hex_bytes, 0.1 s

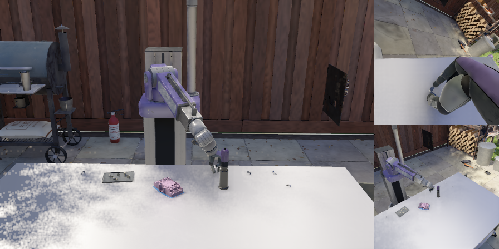R 147 860 1658, -4 100 -3, 77 5 64, 4, tips 15 31 122, 16 64 123, 6 36 87, -8 31 78, -18 32 70. Base. Camera 877, 0 35 94, 100 0 0

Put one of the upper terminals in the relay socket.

8068077F0800800800F5F7FE8158017FF7EB7FB800800800800800800800800800800800800
